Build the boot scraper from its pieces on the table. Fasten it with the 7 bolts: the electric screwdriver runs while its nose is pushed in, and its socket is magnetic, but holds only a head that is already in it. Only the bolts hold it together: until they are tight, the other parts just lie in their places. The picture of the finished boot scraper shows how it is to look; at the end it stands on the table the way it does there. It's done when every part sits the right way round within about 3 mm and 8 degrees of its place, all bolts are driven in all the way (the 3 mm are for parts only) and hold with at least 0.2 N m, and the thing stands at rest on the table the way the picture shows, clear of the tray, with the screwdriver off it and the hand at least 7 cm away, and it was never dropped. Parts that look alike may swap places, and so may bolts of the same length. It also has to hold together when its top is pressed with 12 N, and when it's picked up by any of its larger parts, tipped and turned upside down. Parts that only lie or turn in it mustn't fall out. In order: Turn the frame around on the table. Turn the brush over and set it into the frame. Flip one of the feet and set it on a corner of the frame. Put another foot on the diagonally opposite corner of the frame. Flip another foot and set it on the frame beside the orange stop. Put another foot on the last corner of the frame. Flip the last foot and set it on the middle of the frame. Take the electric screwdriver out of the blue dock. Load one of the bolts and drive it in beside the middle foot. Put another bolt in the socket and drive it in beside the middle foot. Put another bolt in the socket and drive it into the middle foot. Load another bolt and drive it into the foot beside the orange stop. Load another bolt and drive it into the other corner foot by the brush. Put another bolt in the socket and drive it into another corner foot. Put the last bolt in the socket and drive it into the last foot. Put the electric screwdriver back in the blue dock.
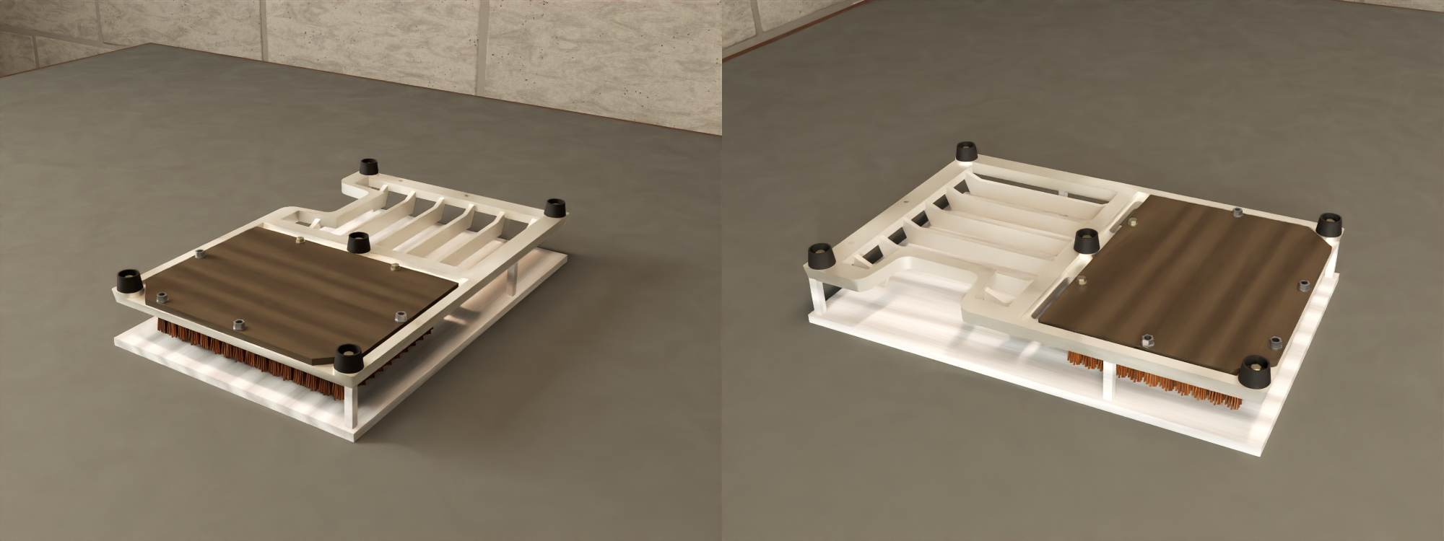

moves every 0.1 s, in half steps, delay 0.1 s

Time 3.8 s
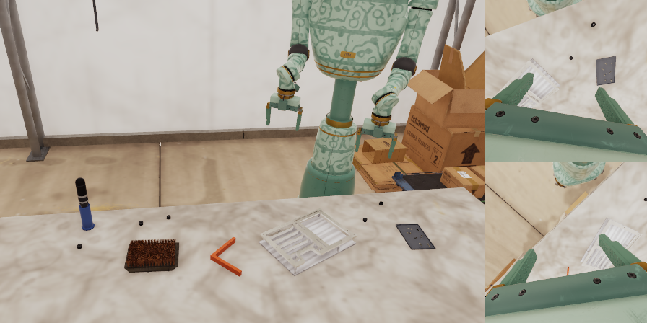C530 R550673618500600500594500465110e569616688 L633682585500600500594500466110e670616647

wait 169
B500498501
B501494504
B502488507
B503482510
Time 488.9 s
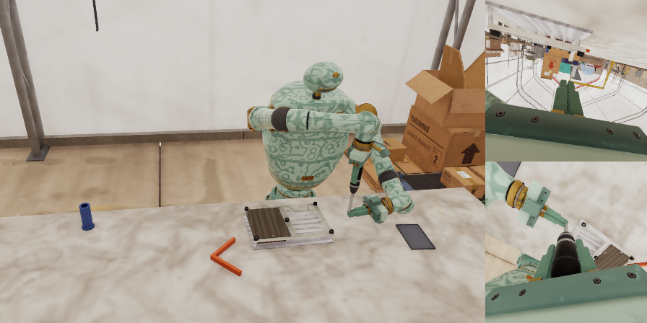C530 R611694555500600500444500417034e544649583 L612732556403515481519500402001e678740635

hold
hold
hold
hold
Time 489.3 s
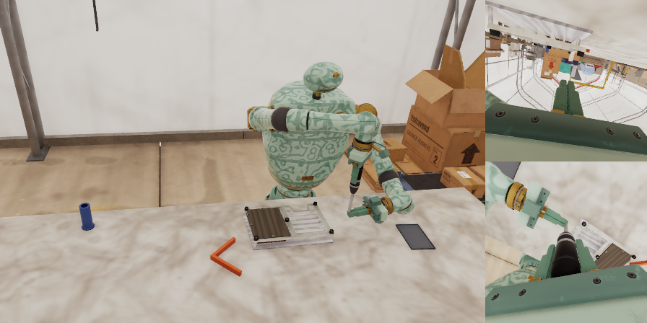C530 R611694555500600500443500418034e545649583 L612732556403515481519500402001e678740635

hold
hold
hold
R499494502
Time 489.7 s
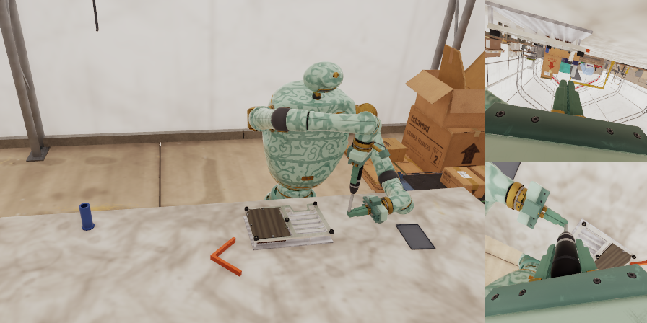C530 R611694555500600500443500418034e545649583 L612732556403515481519500402001e678740635

R499492502
hold
hold
hold
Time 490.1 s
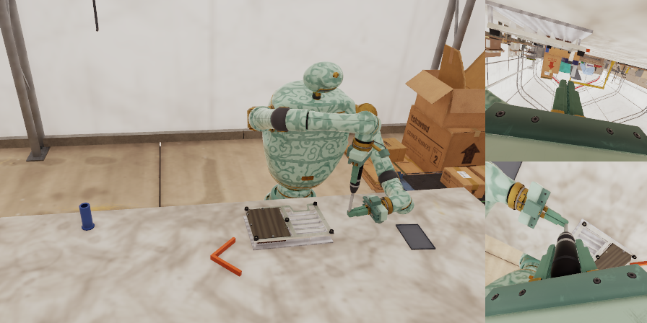C530 R611694555500600500443501418034e544649583 L611732556403515481519500402002e678740635

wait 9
R499498502
R499500502
R497502501499512502500
R497500501499530502500
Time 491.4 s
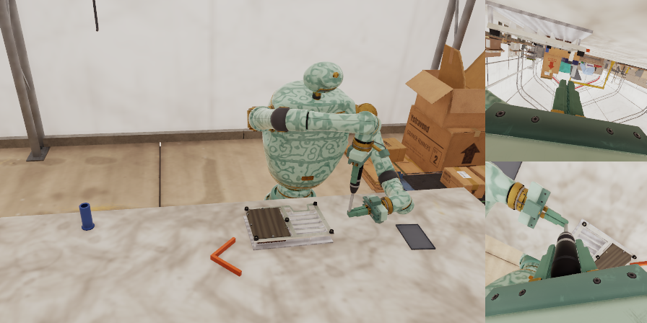C530 R611694555500600500442500419034e544649583 L612732556403515481519500402002e678740635

R499498502500542500500
R502496501500546500500
R501496503500546500500
R501498504498546499500
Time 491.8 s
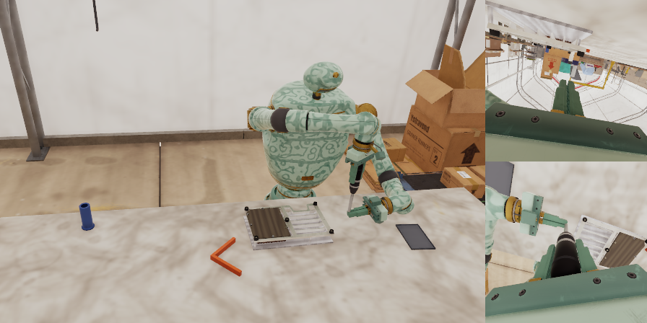C530 R611694555500600501419500441034e545649582 L611732556403515481519500402002e678740635

R499498504500546500500e498512495
R500496500500544500500 Le500500500
R501498498500546500500
R499494504500548500500
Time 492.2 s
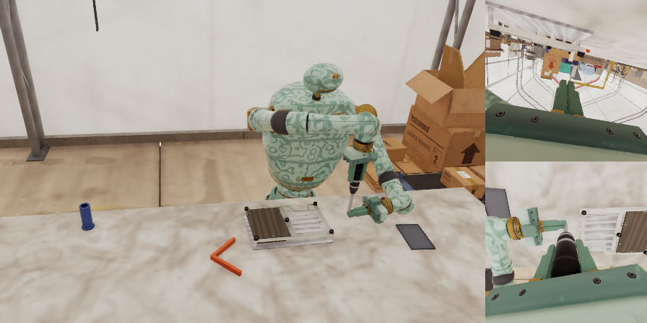C530 R611694555500600500404500472034e545651582 L612732555403515481520500402001e678740635

R499498504500550500500
R500498500500550500500
R499498502500550500500
R501496504498550499500
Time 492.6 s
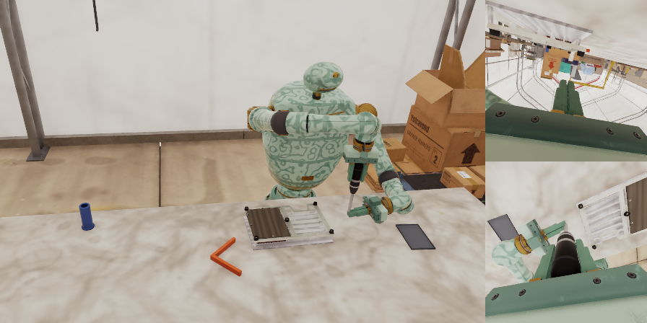C530 R611695555500600501400500510034e544652581 L611732556403515481519500402001e678740635

R501496503500550500500
R500496500500550500500
R499498502500550500500
R499498502500550500500
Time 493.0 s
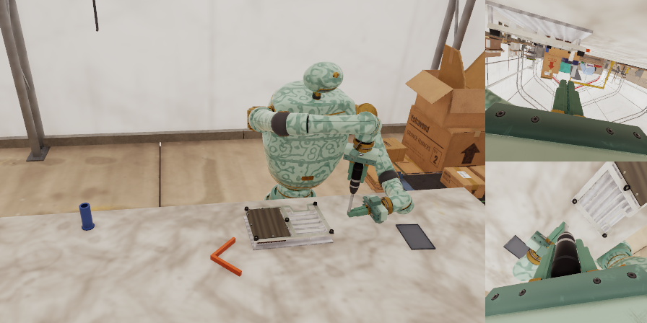C530 R611695556500600500411500546034e544653581 L612732556403515481519500402001e678740635

R499498502500546500500
R501498503500542500500e503512497
R499498502500526500500
R499496502500504500500
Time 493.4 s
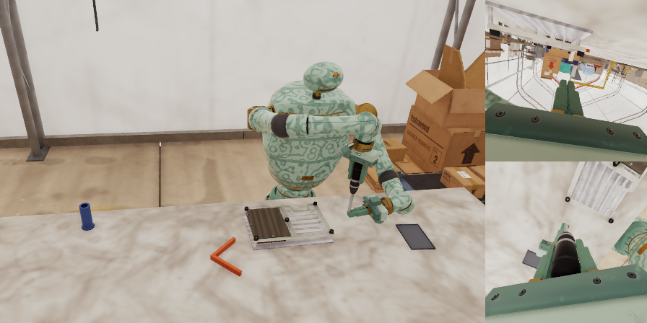C530 R611695556500600500431500573034e545654581 L612732556403515481519500402001e678739636

R499498502500494500500
R500496500
hold
hold
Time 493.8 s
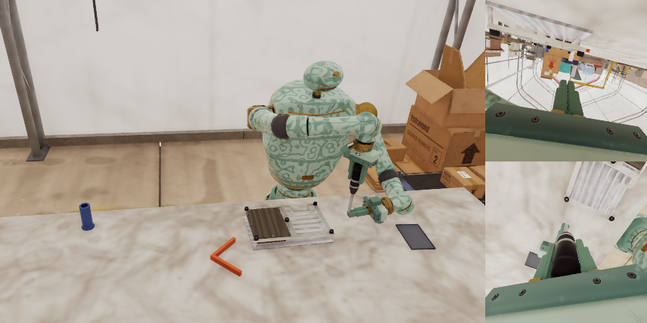C530 R611695556500600501430500572034e545654581 L612732556403515481519500402001e678739636

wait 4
R499496502
hold
L499500502500500500515
L499500502500500500508
hold
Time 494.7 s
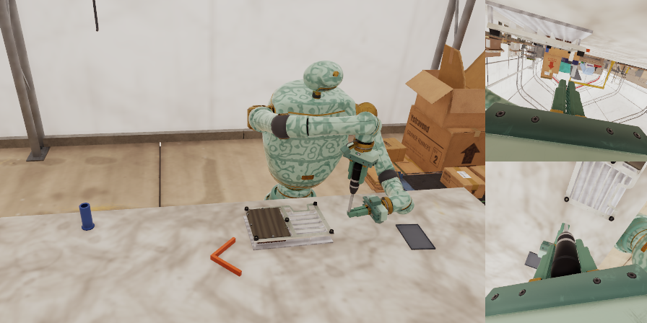C530 R611695556500600500430500572034e545654581 L611732556403515481520501402016e678740636

hold
L502498501
L504498501
R499496502 L511496504
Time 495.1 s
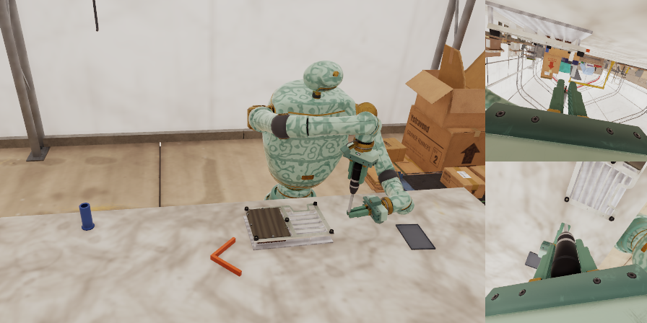C530 R611695556500600500430500572034e545654581 L612732556403515481519501402008e678739636

R499494502 L523494506
R497492508 L537490509500500500540
R489494519 L557484514500500500540e536496513
R477498536 L572480517500500500534
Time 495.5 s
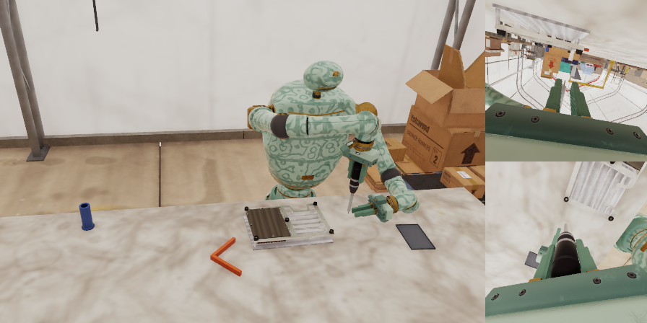C530 R610694557500600500430500572034e543654580 L620730558403515480520500402047e683738638

R464504555 L583478519
R455510573 L583474519
R447516585 L569480516
R441520587 L549486511
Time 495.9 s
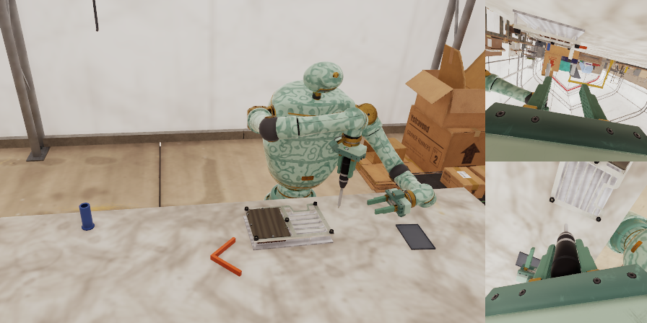C530 R601697572501600499430501572034e530657578 L637726561403515480520501402050e693734642

R441522587 L525492507
R445520582 L508496503
R457520567
R469522551 L500498500
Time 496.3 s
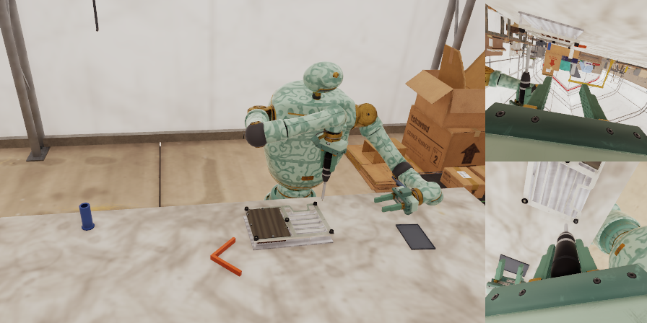C530 R590702588501600499430501572034e520663577 L641725562403515481520501402050e695733643

R483522530
R493522514
R498518506
R499512502
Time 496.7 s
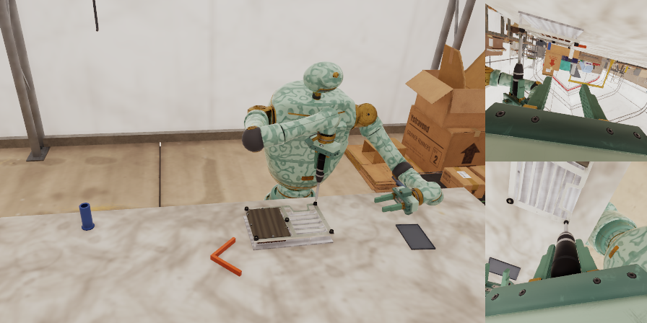C530 R588707592500600500430500572034e519667576 L641725562403515481520501402050e695733643

R500504500
R500500500
hold
hold
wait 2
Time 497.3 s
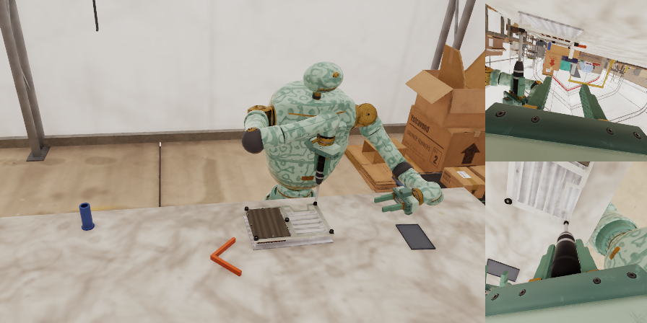C530 R588708592500600500430500572034e519668576 L641725562403515481520501402050e695733643

hold
hold
hold
hold
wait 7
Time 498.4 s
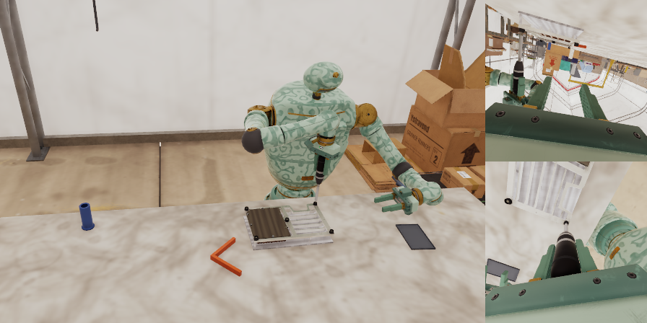C530 R588708592500600500430500572034e519668576 L641725562403515481520501402050e695733643

hold
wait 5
R499498502
R497500501
R497502501
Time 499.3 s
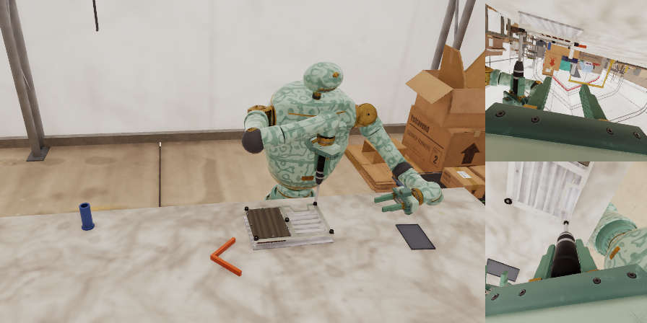C530 R588708592500600500430500572034e519668576 L641725562403515481520501402050e695733643

R499502502
R499502502
hold
hold
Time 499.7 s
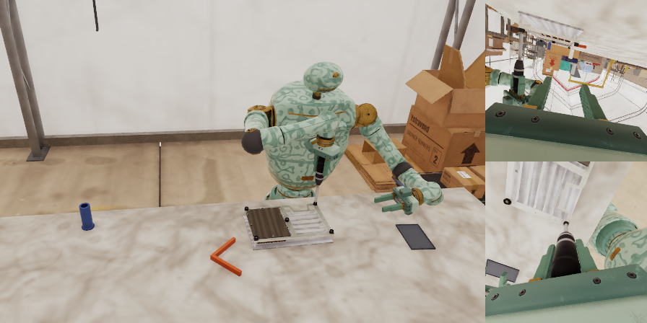C530 R587709592500600500430500572034e519668576 L641725562403515481520501402050e695733643

hold
R500498500
R500500500
R499500502
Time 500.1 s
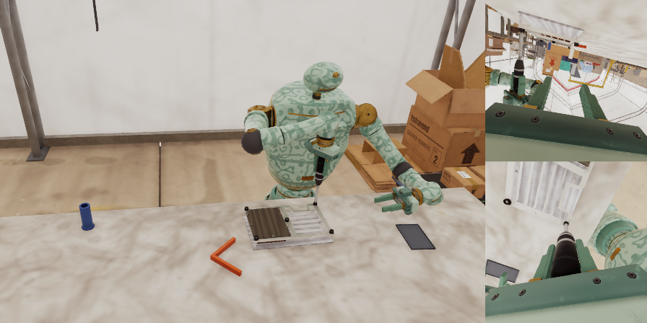C530 R587710592500600500430500572034e519669576 L641725562403515481520501402050e695733643

hold
R501498503
R501500503
R499502502
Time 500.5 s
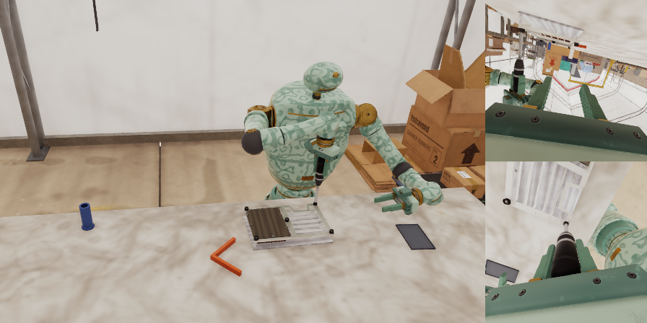C530 R588710592500600500430500572034e519669576 L641725562403515481520501402050e695733643

R499502502
hold
R500500500
hold
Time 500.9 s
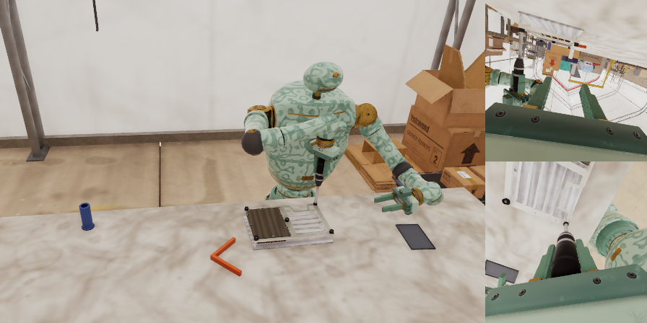C530 R588711592500600500430500572034e519669576 L641725562403515481520501402050e695733643

R501500498
R500500500
R501500504
hold
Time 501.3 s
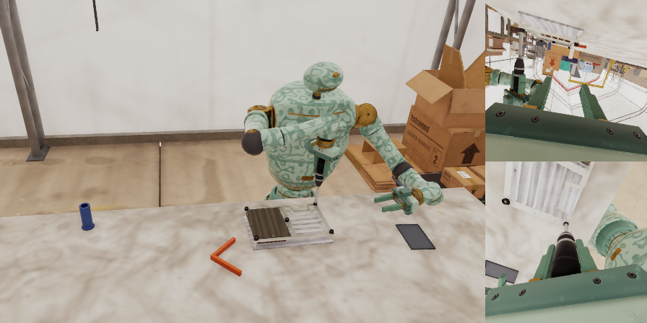C530 R588711592500600500430500572034e519669576 L641725562403515481520501402050e695733643

R497498501
R498498499
R502498501
hold
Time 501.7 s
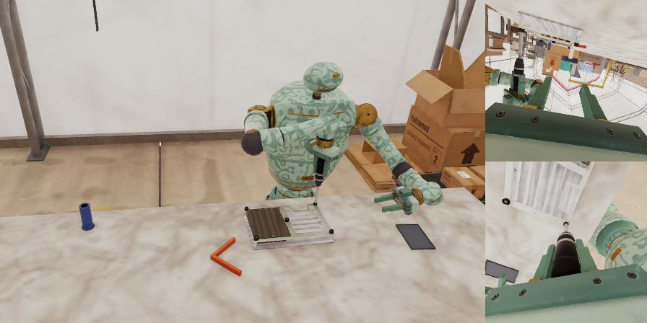C530 R588711592500600500430500572034e519669576 L641725562403515481520501402050e695733643

R499498502
hold
hold
hold
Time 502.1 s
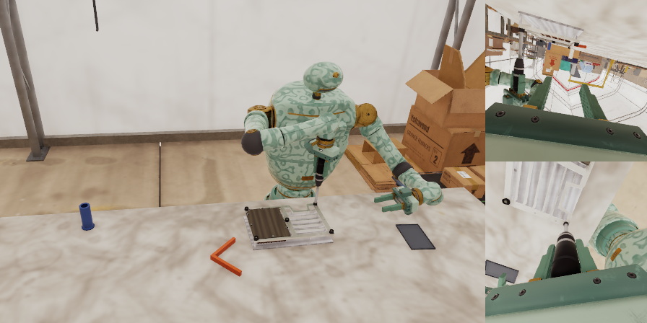C530 R588711592500600500430500572034e519669576 L641725562403515481520501402050e695733643

hold
Re496472505
hold
hold
R499500502
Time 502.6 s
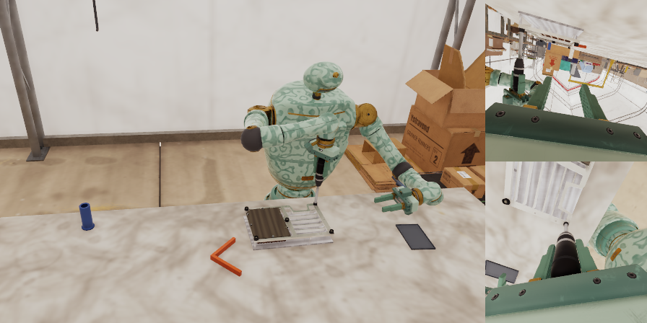C530 R588711592500600500430500572034e518666576 L641725562403515481520501402050e695733643

hold
R499498502
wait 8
R499502502
R499506502
R499508502
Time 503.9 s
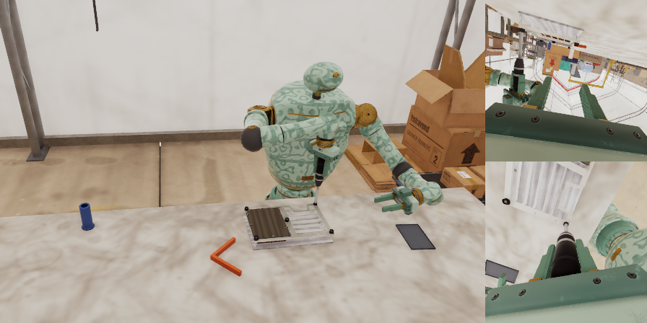C530 R588711592500600500430500572034e518666576 L641725562403515481520501402050e695733643

R500506500
R500506500
hold
hold
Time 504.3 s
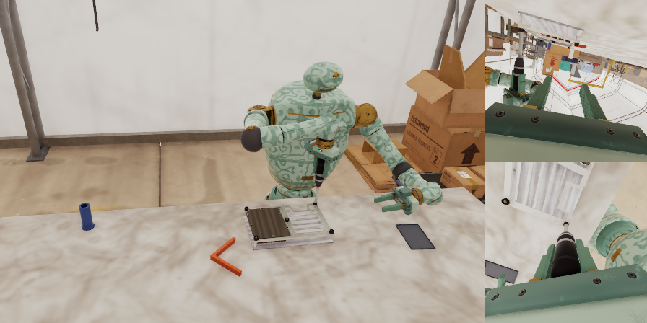C530 R588711592500600500430500572034e518666576 L641725562403515481520501402050e695733643

R499506502
hold
hold
R500506500
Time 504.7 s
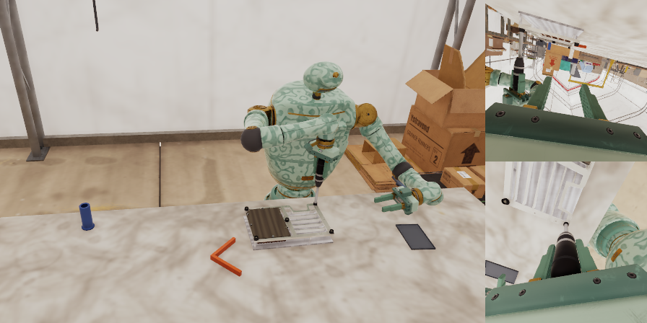C530 R588712592500600500430500572034e518666576 L641725562403515481520501402050e695733643

hold
hold
R499506502
hold
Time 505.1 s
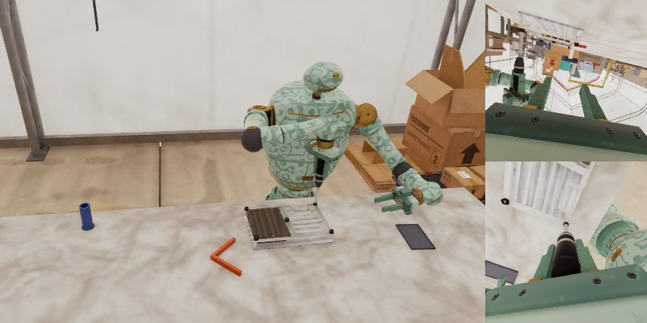C530 R588712592500600500430500572034e518667576 L641725562403515481520501402050e695733643

hold
R500506500
hold
hold
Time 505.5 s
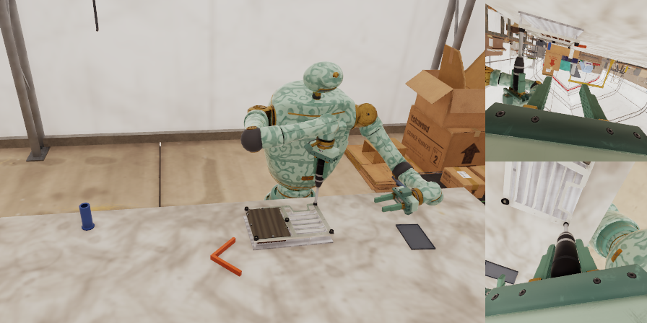C530 R588712592500600500430500572034e518667576 L641725562403515481520501402050e695733643

R499506502
hold
R500506500
hold
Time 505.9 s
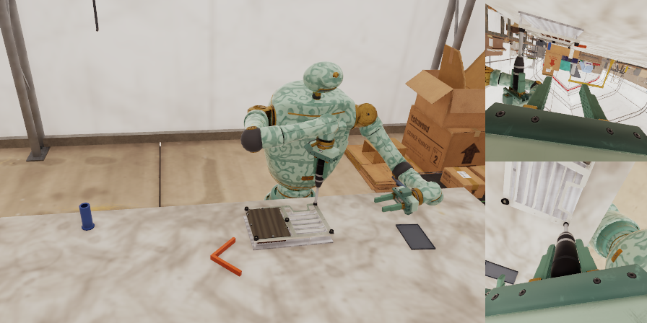C530 R588712592500600500430500572034e518667576 L641725562403515481520501402050e695733643

hold
R499506502
hold
R499506502
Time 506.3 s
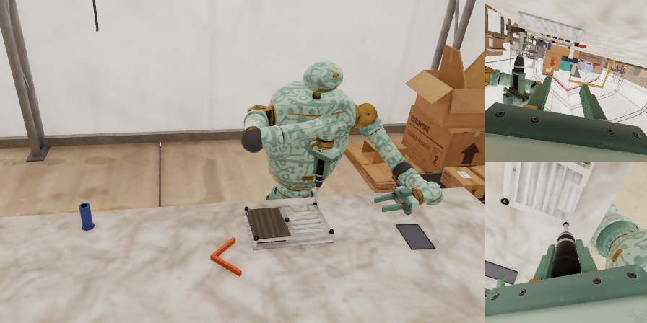C530 R588712592500600500430500572034e518667576 L641725562403515481520501402050e695733643

hold
R500508500
hold
hold
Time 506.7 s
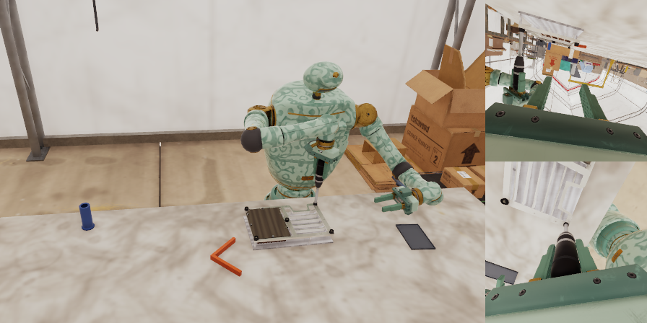C530 R588713592500600500430500572034e518667576 L641725562403515481520501402050e695733643

hold
hold
hold
hold
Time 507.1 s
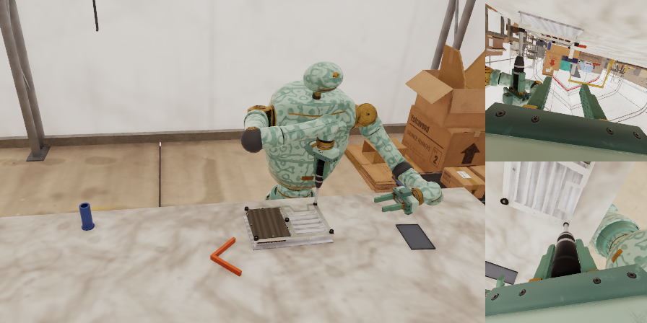C530 R588713592500600500430500572034e518667576 L641725562403515481520501402050e695733643

hold
R499506502
hold
hold
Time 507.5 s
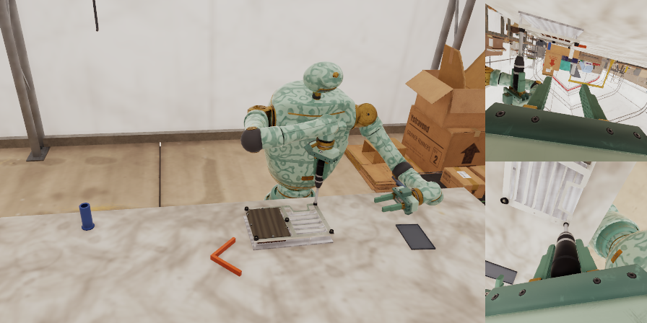C530 R588713592500600500430500571034e518667576 L641725562403515481520501402050e695733643

R500506500
hold
hold
hold
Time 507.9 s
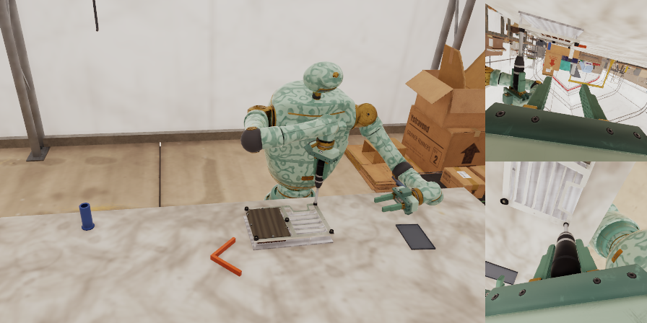C530 R588713592500600500430500571034e518667576 L641725562403515481520501402050e695733643

hold
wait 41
L499500502501500498500
R499502502 L500502500501500492500
R499498502 L500502500501500485500
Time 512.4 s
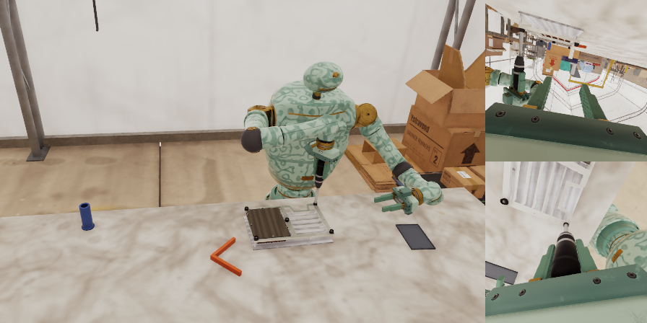C530 R588713592500600500430500572034e518667576 L641725562403516481520501402050e695732642

R498490499 L502504501506500472500
R498484499 L504504501508500460500
R499476502 L506506502509500450500e528452476
R501470503 L507506505511500445500
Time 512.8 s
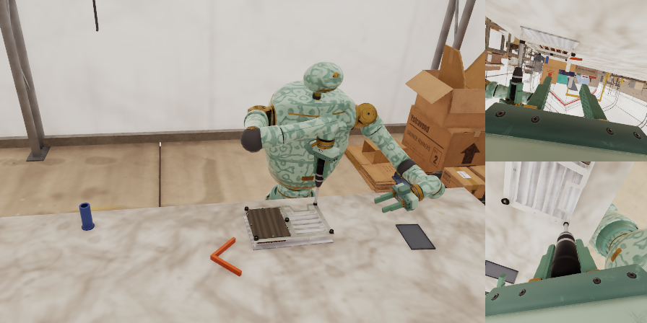C530 R587710592500600501430500572034e518665576 L641726562410539482520500402050e701725639

R501476503 L509506503513500441500
R499484502 L510506501511500440500
L509504503511500440500
L511502504513500441500
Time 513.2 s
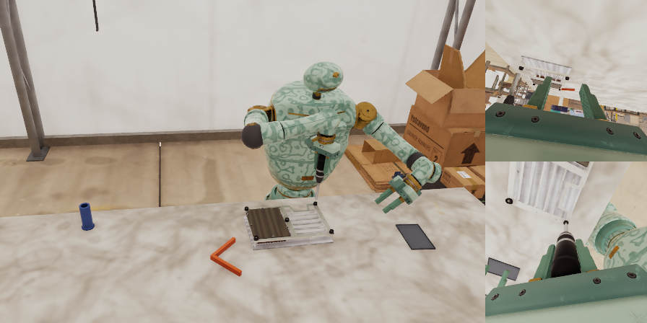C530 R588706592500600500430500572034e518663577 L643728562436575487520500402050e704710630

L513500505512500443500
L514498503512502443500
L513496505511502445500
L511496504509500450500
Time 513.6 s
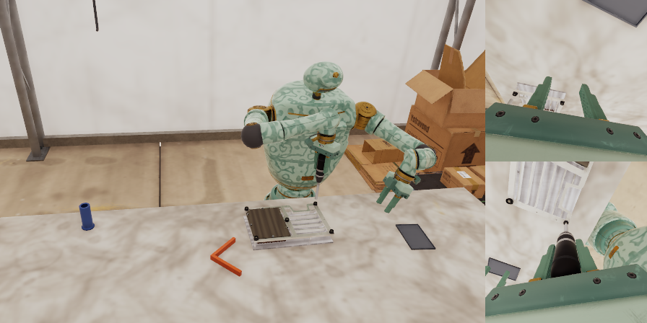C530 R588706592500600500430500572034e518663577 L646728563474596495520500402050e701695619

L509496503508500460500
L508496503506500472500
L504498501503500486500
hold
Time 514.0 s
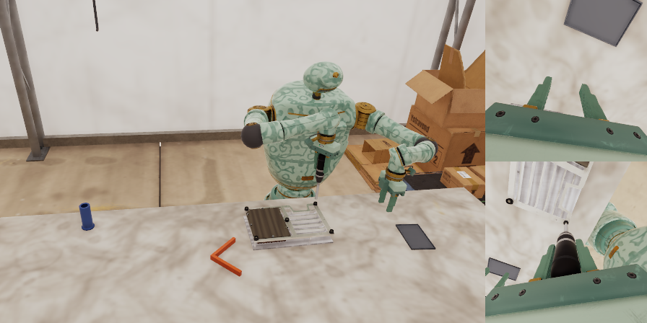C530 R588706592500600500430500572034e518663577 L648727563499600500520500402050e698687614

hold
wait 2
L499498502
B500497500
B500491500
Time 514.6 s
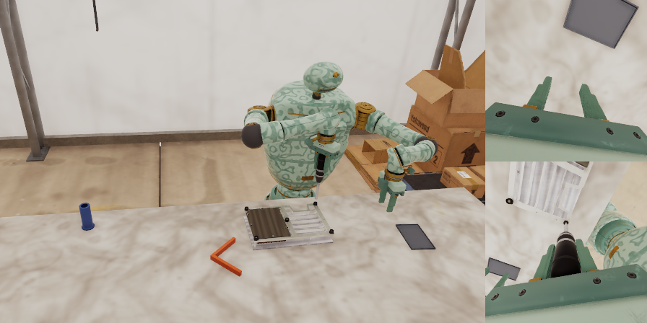C530 R588706592500600500430500572034e518663577 L648727563500600500520500402050e697687614

B500485500
B500478500
B500472500
B500466500
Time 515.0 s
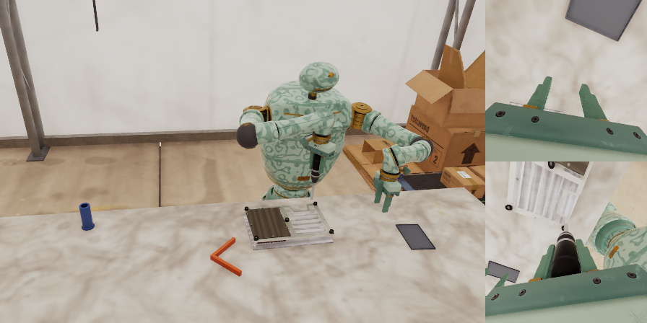C530 R580706591500600500430500572034e509663575 L641727562500600500520500402050e688687612

B500459500
B500454500
B500449500
B500445500
